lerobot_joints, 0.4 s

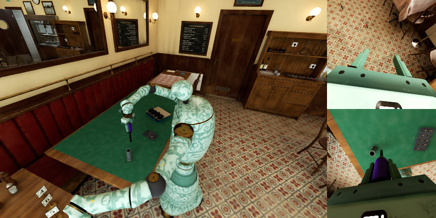R joints 115 -1 -106 75 -97 96 -122, 479 55 293, 0 0 -100, -26 -97 0, 37. L joints 96 76 -97 58 100 -130 -19, 327 762 264, -50 50 -71, 71 71 0, 71. Torso joints 333. Base. Camera 108 850 996, 11 -85 -52, -99 -16 4
{"right_j1.pos": 115.3, "right_j2.pos": -0.9, "right_j3.pos": -105.6, "right_j4.pos": 75.5, "right_j5.pos": -97.4, "right_j6.pos": 96.0, "right_j7.pos": -122.1, "right_grip.pos": 34, "left_j1.pos": 95.9, "left_j2.pos": 76.1, "left_j3.pos": -96.8, "left_j4.pos": 57.9, "left_j5.pos": 100.4, "left_j6.pos": -129.8, "left_j7.pos": -19.0, "left_grip.pos": 64, "t1.pos": 332.6, "forward.pos": 0.0, "left.pos": 0.0, "turn_left.pos": 0.0}

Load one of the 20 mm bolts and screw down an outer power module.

{"right_j1.pos": 115.4, "right_j2.pos": -0.7, "right_j3.pos": -105.5, "right_j4.pos": 75.7, "right_j5.pos": -97.3, "right_j6.pos": 96.0, "right_j7.pos": -122.0, "right_grip.pos": 25, "left_j1.pos": 95.9, "left_j2.pos": 76.2, "left_j3.pos": -96.8, "left_j4.pos": 58.1, "left_j5.pos": 100.4, "left_j6.pos": -129.8, "left_j7.pos": -18.9, "left_grip.pos": 64, "t1.pos": 332.7, "forward.pos": -15.7, "left.pos": -95.9, "turn_left.pos": -6.2}
